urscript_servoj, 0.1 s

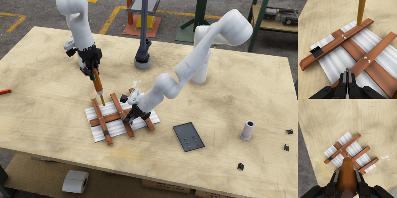R joints 24 17 -4 94 -5 66 -121, 435 -106 270, 1 12 -99, -100 9 0, 30. L joints -14 56 -45 107 2 20 80, 475 36 54, -3 -58 -81, -100 9 -3, 2. Camera 1254 307 1014, -69 -15 -71, -21 98 0
servoj([0.4183, 0.2997, -0.0629, 1.6342, -0.0877, 1.1491, -2.1073]) # right
rq_move(164) # right
servoj([-0.2376, 0.9694, -0.7872, 1.8689, 0.0348, 0.3423, 1.3988]) # left
rq_move(250) # left

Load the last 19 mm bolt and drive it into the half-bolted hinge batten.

servoj([0.3576, 0.1674, -0.0737, 1.7482, -0.2163, 1.1442, -2.0573]) # right
rq_move(255) # right
servoj([-0.2621, 0.9439, -0.8092, 1.8655, 0.0263, 0.3906, 1.3950]) # left
rq_move(255) # left
